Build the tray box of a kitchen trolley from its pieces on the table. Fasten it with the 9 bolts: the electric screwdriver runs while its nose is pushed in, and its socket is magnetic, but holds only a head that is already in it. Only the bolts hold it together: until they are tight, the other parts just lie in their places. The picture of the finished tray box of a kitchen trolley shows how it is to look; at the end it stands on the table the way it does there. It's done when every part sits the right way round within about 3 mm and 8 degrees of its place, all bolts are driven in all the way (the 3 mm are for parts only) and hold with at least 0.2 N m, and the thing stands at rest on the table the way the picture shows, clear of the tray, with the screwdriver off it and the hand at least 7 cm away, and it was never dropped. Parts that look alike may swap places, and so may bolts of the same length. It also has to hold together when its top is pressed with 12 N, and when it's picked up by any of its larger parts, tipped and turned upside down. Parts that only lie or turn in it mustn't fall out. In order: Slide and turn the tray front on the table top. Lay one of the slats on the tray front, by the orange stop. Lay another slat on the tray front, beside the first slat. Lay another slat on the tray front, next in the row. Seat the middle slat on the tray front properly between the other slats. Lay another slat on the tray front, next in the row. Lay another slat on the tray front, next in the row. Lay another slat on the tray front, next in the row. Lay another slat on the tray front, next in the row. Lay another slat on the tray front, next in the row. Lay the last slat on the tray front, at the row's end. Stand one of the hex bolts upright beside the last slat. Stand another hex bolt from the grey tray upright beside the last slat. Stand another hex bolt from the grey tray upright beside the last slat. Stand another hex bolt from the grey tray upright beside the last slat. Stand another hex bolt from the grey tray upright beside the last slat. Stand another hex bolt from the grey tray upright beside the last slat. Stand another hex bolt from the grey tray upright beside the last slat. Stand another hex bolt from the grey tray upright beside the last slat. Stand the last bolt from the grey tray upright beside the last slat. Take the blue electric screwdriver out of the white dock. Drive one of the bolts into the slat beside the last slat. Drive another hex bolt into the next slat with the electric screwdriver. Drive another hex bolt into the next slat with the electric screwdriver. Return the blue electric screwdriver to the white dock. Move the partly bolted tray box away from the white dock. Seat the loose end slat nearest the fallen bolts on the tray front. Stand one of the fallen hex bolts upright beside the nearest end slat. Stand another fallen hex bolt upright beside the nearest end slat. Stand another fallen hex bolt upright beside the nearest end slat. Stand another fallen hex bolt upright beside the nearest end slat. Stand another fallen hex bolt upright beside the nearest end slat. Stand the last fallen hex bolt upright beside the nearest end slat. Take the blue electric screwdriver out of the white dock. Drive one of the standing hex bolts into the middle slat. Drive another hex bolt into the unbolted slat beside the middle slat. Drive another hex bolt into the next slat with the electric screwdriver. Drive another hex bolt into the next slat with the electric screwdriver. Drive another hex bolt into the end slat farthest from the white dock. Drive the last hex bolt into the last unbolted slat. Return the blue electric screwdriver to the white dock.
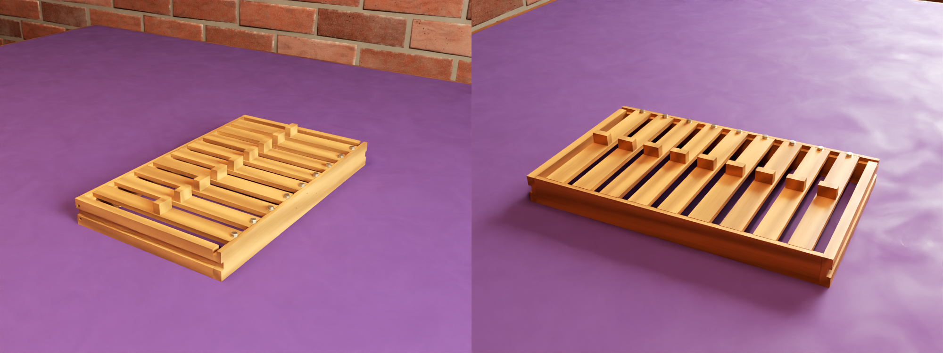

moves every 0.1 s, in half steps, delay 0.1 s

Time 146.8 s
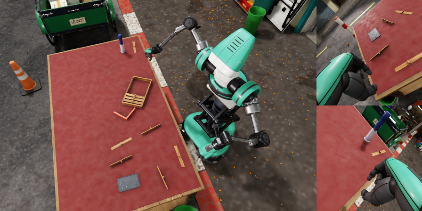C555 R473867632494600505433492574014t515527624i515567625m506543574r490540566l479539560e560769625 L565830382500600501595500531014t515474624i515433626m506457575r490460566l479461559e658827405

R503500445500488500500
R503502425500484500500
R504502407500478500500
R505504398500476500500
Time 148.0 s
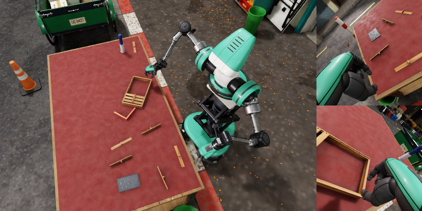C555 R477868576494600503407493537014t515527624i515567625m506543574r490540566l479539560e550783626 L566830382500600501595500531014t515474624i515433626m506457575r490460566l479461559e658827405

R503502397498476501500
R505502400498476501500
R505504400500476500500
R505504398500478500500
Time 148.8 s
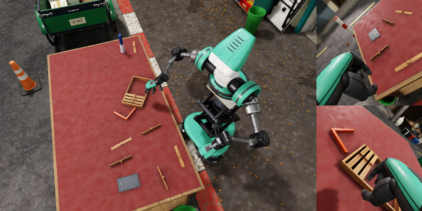C555 R479870531494600500400494502014t515527624i515567625m506543574r490540566l479539560e537837609 L565830382500600501595500531014t515474624i515433626m506457575r490460566l479461559e658827405

R504504396500476500500e474530423
R504502396498476501500
R504502396498476501500
R506504395498476501500
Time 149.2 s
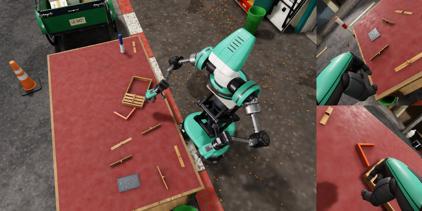C555 R480870508494600499401494484014t515527624i515567625m506543574r490540566l479539560e532845592 L565830382500600500595500531014t515474624i515433626m506457575r490460566l479461559e658827405

R505504393498476501500
R505504393497476499500
R506504395497476499500
R505502400498478501500e490492427
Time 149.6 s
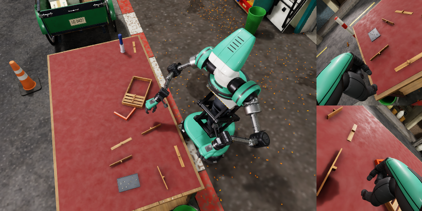C555 R481871484495600498406494467014t515527624i515567625m506543574r490540566l479539560e529847573 L565830382500600500595500531014t515474624i515433626m506457575r490460566l479461559e658827405

R504502410498480501500
R502504427498482501500
R502502451498488501500
R500500472498494501500
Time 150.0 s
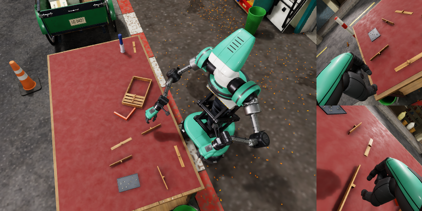C555 R482872465495600497412494452014t515527624i515567625m506543574r490540566l479539560e528845558 L565830382500600501595500531014t515474624i515433626m506457575r490460566l479461559e658827405

R500500488
hold
hold
hold
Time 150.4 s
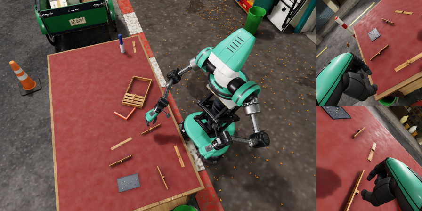C555 R482872461494600497414494450014t515527624i515567625m506543574r490540566l479539560e528845555 L565830382500600501595500531014t515474624i515433626m506457575r490460566l479461559e658827405

hold
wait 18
R498502501t500494500i500505500
R498512504t500493500i500507500
R495524507
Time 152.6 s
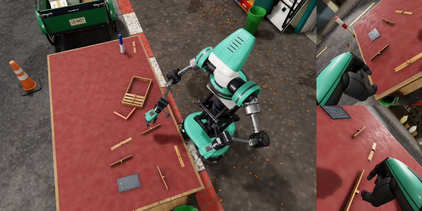C555 R482872461494600497414493450018t515524624i515570625m506543574r490540566l479539560e528845555 L565830382500600501595500531014t515474624i515433626m506457575r490460566l479461559e658827405

R491536512501498497500
R490544515
R492550514
R494546510
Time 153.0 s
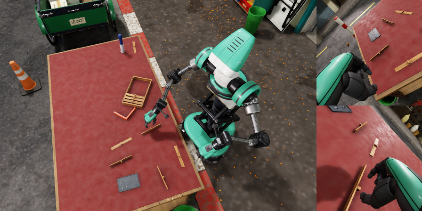C555 R480881464496600497414495449024t515520624i515574625m506543574r490540566l479539560e529847558 L565830382500600501595500531014t515474624i515433626m506457575r490460566l479461559e658827405

R497536506
R498526501
R501518497
R503512494
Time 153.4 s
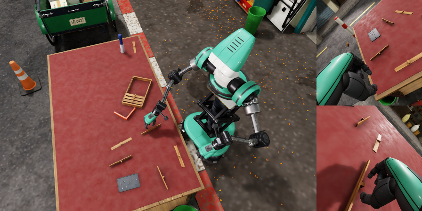C555 R480888464496600497414495449024t515520624i515574625m506543574r490540566l479539560e531850559 L565830382500600501595500531014t515474624i515433626m506457575r490460566l479461559e658827405

R505506493
R507502492
R507500489
R507498489
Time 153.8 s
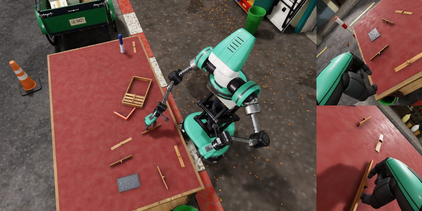C555 R481890463496600497414495449024t515520624i515574625m506543574r490540566l479539560e532850558 L565830382500600501595500531014t515474624i515433626m506457575r490460566l479461559e658827405

R506498490
R506496490
R507490492
R505482493
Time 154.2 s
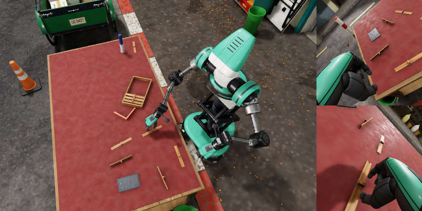C555 R482889460496600497414495449024t515520624i515574625m506543574r490540566l479539560e532850556 L565830382500600501595500531014t515474624i515433626m506457575r490460566l479461559e658827405

R505470493e491486496
R505460493t500504500i500496500
R504454491i500495500
R506456490t500504500
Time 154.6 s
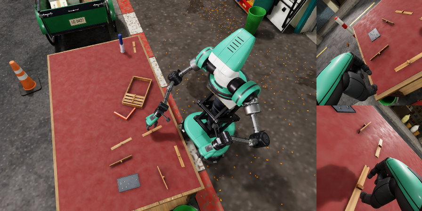C555 R483882459495600497414494449021t515522624i515572625m506543574r490540566l479539560e531848554 L565830382500600501595500531014t515474624i515433626m506457575r490460566l479461559e658827405

R505464493t500503500i500496500
R504478495t500501500i500498500
Rt500505499i501493499m500500499r500500499l500500499
R502496499t501511498i502489497m500500497r500500497l501500497
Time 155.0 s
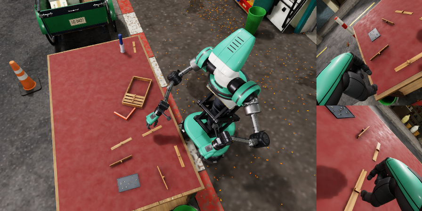C555 R484876457496600497414495449016t515525624i515568625m506543574r490540566l479539560e530846552 L565830382500600501595500531014t515474624i515433626m506457575r490460566l479461559e658827405

R500498500t501513497i502487496m500500497
Ri501491498m500500497r500500497l501501497
Rt499492502i498509503m500500502r500500502l500500502
Rm500500502r500500502l500500502
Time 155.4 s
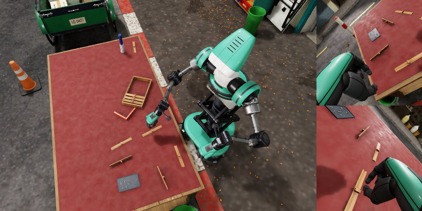C555 R484876457496600497414495449000t516537621i517555622m507543570r490540562l479540556e530846552 L565830382500600501595500531014t515474624i515433626m506457575r490460566l479461559e658827405

Rm500500502
Rm500500502r500500502l500500501
hold
hold
hold
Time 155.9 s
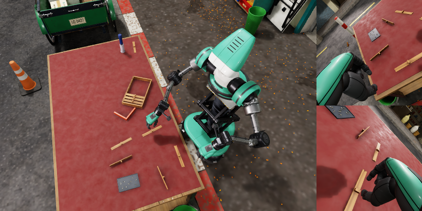C555 R484876457496600497414495449014t515526624i515567626m507543574r490540566l479539559e530846552 L565830382500600501595500531014t515474624i515433626m506457575r490460566l479461559e658827405

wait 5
R500502500t500502500i500498500
R498516501500502500500t500504499i500495499m500500499r500500499
R499530503501504502500t501509498i501490497m500500497r500500497l500500498
R499544503499504503500t501513497i502487496m500500497
R498548504498504501500t500498501i500504501m500500501r500500501l500500501
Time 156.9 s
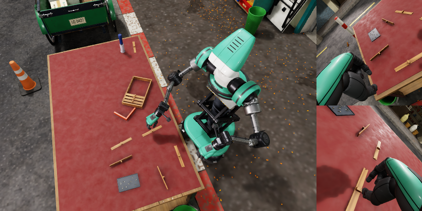C555 R484880457495600497413494451004t516532623i516559624m507543572r490540564l479539558e530847552 L565830382500600501595500531014t515474624i515433626m506457575r490460566l479461559e658827405

R500540504
R501524502
R501520502i499503501
R500516500
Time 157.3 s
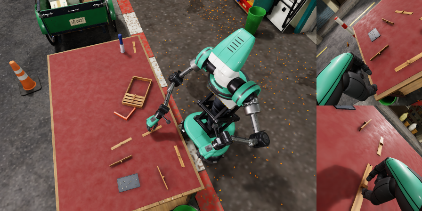C555 R484888458495600497412494452010t515529624i516565625m507543574r490540566l479539560e532850553 L565830382500600501595500531014t515474624i515433626m506457575r490460566l479461559e658827405

R500512500
R498506501
hold
hold
R500502500
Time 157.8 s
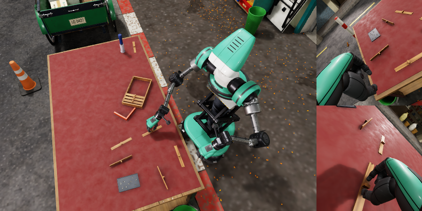C555 R483890458495600497412494452011t515529624i515566626m507543574r490540566l479539560e533850553 L566830382499600501595500531014t515474624i515433626m506457575r490460566l479461559e658827405

hold
Rt499500500i500498499
Rt500505500i501493500
Ri501495500
Rt500505500i501495500
Rt500504500i501494500
Rt500504500i500495500
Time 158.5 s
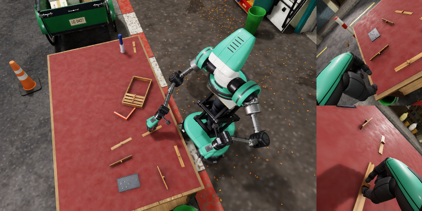C555 R484890458495600497412494452004t515532624i516560626m507543574r490540566l479539560e533850553 L566830382499600501595500531014t515474624i515433626m506457575r490460566l479461559e658827405

Rt500505500i500494500
Rt500505500i500498500
Ri500499499
Rt500505498i501493497r500500499l500500499
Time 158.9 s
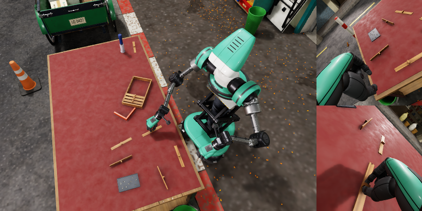C555 R483890458495600497412494452000t515536625i516556626m507543574r490540566l479539560e533850553 L566830382499600501595500531014t515474624i515433626m506457575r490460566l479461559e658827405

Rt501507497i502489496m500500497r500500497l500500497
Ri502490497
Rt500507498m500500497r500500497l501500497
Rm500500497r500500497
R501500502m500500497l500500498
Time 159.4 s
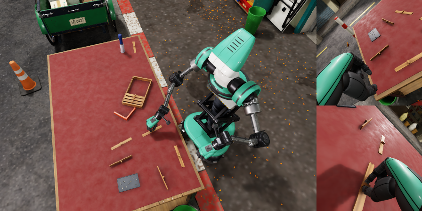C555 R483890458495600497412494452000t516536624i517554626m507543571r490540563l479539556e533850553 L565830382500600501595500531014t515474624i515433626m506457575r490460566l479461559e658827405

R501496502m500500497r500500497l500500498
R500490500m500500497
R500472500m500500497r499501498l500501498
R500450500t501508498m500501498
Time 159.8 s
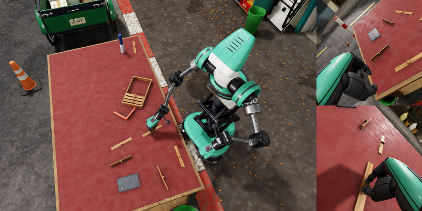C555 R483890458495600497412494452000t515536625i517554626m507543567r491540559l479539554e533850553 L565830382500600501595500531014t515474624i515433626m506457575r490460566l479461559e658827405

R500428500i501492498r500501499e482474497
R501418502m500501499r500501499l500501499
R501430502
R500450500
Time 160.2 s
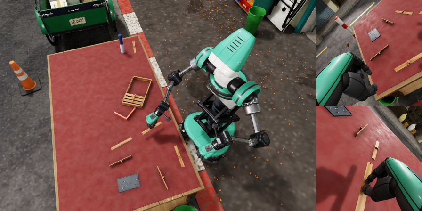C555 R483874458494600496412493452000t515536625i517554626m507544565r490542558l479541552e529845553 L565830382500600501595500531014t515474624i515433626m506457575r490460566l479461559e658827405

R502474499
R500490500
hold
Rt502508497
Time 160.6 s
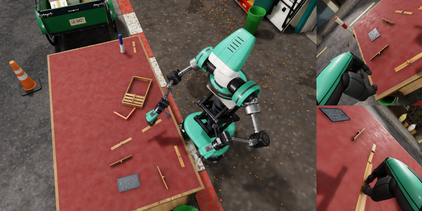C555 R484869458495600497412494452000t515536625i517554626m507545564r490542558l478541552e529844552 L565830382500600501595500531014t515474624i515433626m506457575r490460566l479461559e658827405

hold
hold
hold
Rt501508498
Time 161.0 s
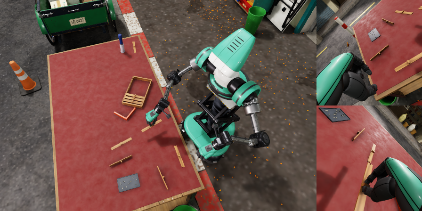C555 R483869458495600497412494452000t516536624i517554626m507545564r490542558l478541552e529844552 L565830382500600501595500531014t515474624i515433626m506457575r490460566l479461559e658827405

hold
hold
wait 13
R498498508501502502500
R494498517501504502500
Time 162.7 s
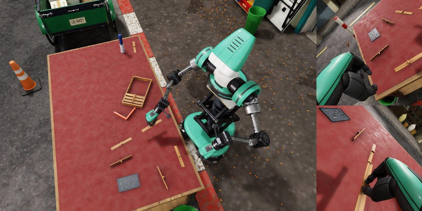C555 R483869458495600497412494452000t516535624i517554626m507545564r490542558l478541552e529844552 L565830382500600501595500531014t515474624i515433626m506457575r490460566l479461559e658827405

R486500536500510500500
R477502557499514498500
R471502574500518500500t502508497
R467502586502520499500
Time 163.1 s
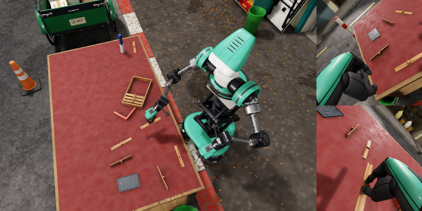C555 R480869466494600497409493458000t516535624i517554626m507545564r490542558l478541552e528845557 L565830382499600501595500531014t515474624i515433626m506457575r490460566l479461559e658827405

R463502593502522499500t502508498e495498563
R462502594500522500500
R462500594500522500500
R463500595502522499500
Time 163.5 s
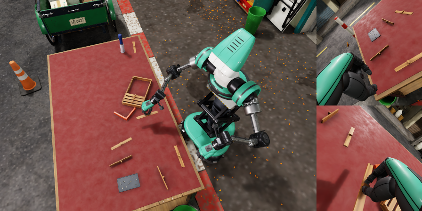C555 R471870488494600498403493475000t516535625i517554626m507545564r490542558l478541552e528845574 L565830382500600501595500531014t515474624i515433626m506457575r490460566l479461559e658827405

R463500595502524499500
R463500595500524500500
R463500595500522500500e505484557
R463498595500522500500
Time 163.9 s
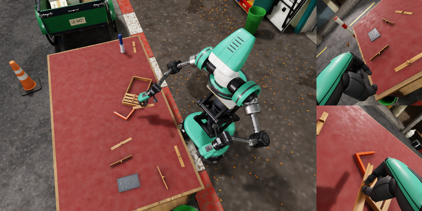C555 R464870506494600499401494490000t516535625i517554626m507545564r490542558l478541552e529844583 L565830382499600501595500531014t515474624i515433626m506457575r490460566l479461559e658827405

R463498593502522499500
R463500593502522499500
R462500594500524500500
R464502594500524500500
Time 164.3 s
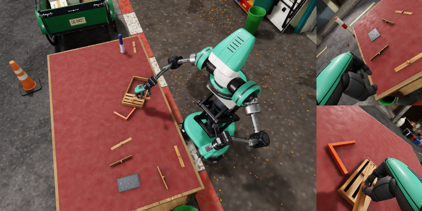C555 R456870526494600500400494506000t516535625i517554626m507545564r490542558l478541552e530841594 L565830382499600501595500531014t515474624i515433626m506457575r490460566l479461559e658827405

R468506585503522501500
R471512570503520501500e505486525
R480520549500512500500
R489526529500504500500
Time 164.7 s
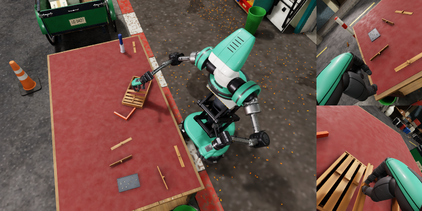C555 R449871544494600502403494523000t516536625i517554626m507545564r490542558l478541552e532838601 L566830382499600501595500531014t515474624i515433626m506457575r490460566l479461559e658827405

R495530515
R500530504
R502524499
R500514500
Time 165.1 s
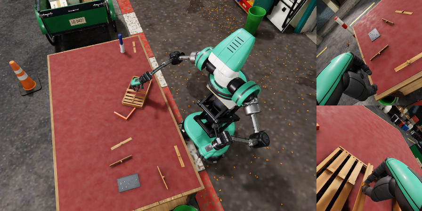C555 R447878548494600502403494525000t516536625i517554626m507545564r490542558l478541552e534839603 L565830382500600501595500531014t515474624i515433626m506457575r490460566l479461559e658827405

R500508500
hold
hold
hold
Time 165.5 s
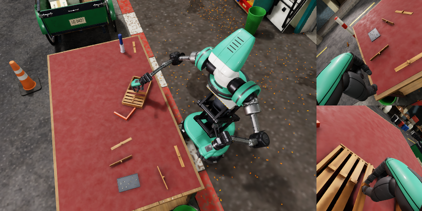C555 R447880548494600502403494525000t516536625i517554626m507545564r490542558l478541552e534839603 L565830382500600501595500531014t515474624i515433626m506457575r490460566l479461559e658827405

hold
Rt501508497
hold
hold
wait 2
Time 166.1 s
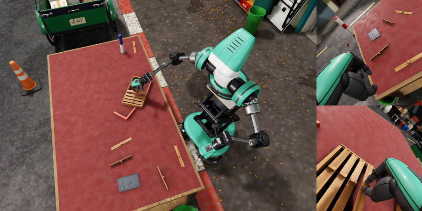C555 R447880548494600502403494524000t516536624i517554626m507545564r490542558l478541552e534839603 L565830382500600501595500531014t515474624i515433626m506457575r490460566l479461559e658827405

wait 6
R499502498500502507500
R497506499500506516500
R498508501502506515500
R500508500
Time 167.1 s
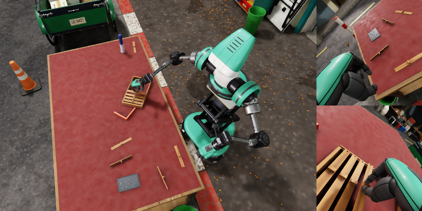C555 R447881548489599502404489526000t516536624i517554626m507545564r490542558l478541552e535840603 L565830382500600501595500531014t515474624i515433626m506457575r490460566l479461559e658827405

R502508499
R500506500501500502500
R500506500
R501506502t500508498
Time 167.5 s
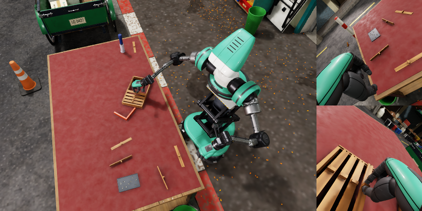C555 R446882548485599503405485527000t516536624i517554626m507545564r490542558l478541552e535841604 L565830382500600501595500531014t515474624i515433626m506457575r490460566l479461559e658827405

R503504501
R504500500
R506500499t501508498
hold
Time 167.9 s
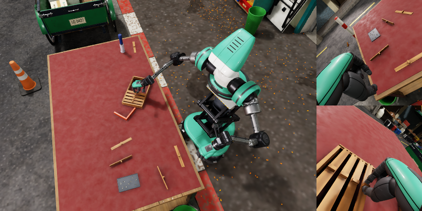C555 R447883548485599503405485527000t516536624i517554626m507545564r490542558l478541552e536841604 L565830382500600501595500531014t515474624i515433626m506457575r490460566l479461559e658827405

R502500499499500498500
R502502499498500497500
R500504500499500494500
R498504501499500494500t501508498i501491497
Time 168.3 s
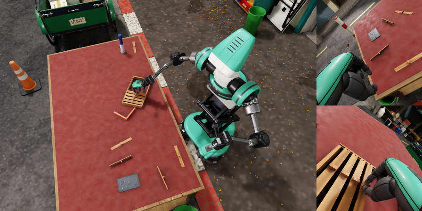C555 R447883548486599503405486528000t516536624i517554626m507545564r490542558l478541552e536841604 L565830382500600501595500531014t515474624i515433626m506457575r490460566l479461559e658827405

hold
R500502500
R498502501
hold
R498500501
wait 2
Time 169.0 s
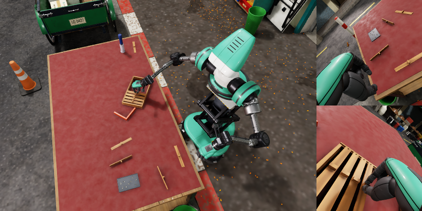C555 R447884548489599502405489528000t516538624i517551625m507545564r490542558l479541552e535841603 L566830382499600501595500531014t515474624i515433626m506457575r490460566l479461559e658827405

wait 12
Rt500504499i500496499
Rt500501500i500499500
Rt500499500i500501500
Rt500499500i500501500
Rt500498500i500503500
R500502500t500498500i499505500
Rt500493500i499512500m500499502r500499502l500499502
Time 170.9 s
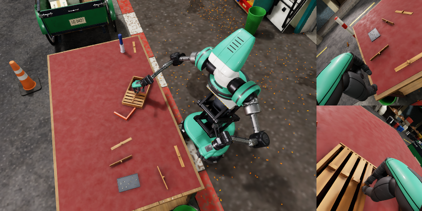C555 R447884548489599502405489528000t516536624i517551625m507545564r490542558l479541552e535841603 L565830382500600501595500531014t515474624i515433626m506457575r490460566l479461559e658827405

Rt499492500i498515499m500499505r500499505l500499504
Rt499492500i499509498m500500506r500499506l500498505
Rt499493500i500503500m500500502r500499505l500499505
Rt499494501i500499501m499500502r500500503
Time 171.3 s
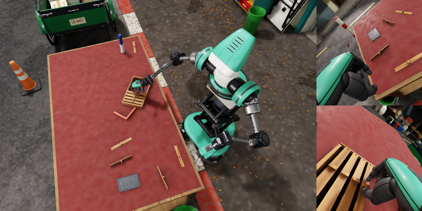C555 R447884548489599502405489528008t516531624i515564625m507544570r490541563l479539557e535841603 L565830382500600501595500531014t515474624i515433626m506457575r490460566l479461559e658827405

Rt499494501m499500502r500500502l500500502
hold
Rt499496501i500499500m500500502
Rm500500502
Rt499497501m500500502
R500498500m500500502
R502492499t499494501i499503500
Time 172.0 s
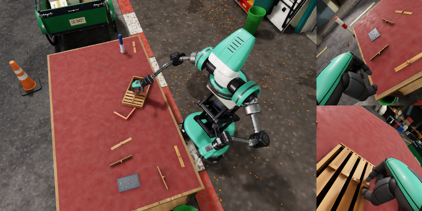C555 R447884548489599502405489528010t515528624i516562626m506544573r490540566l479539559e535841603 L566830382499600501595500531014t515474624i515433626m506457575r490460566l479461559e658827405

R502482499t499491501i499505500
R500470500t500497500
R500452500t501503500
R500434500
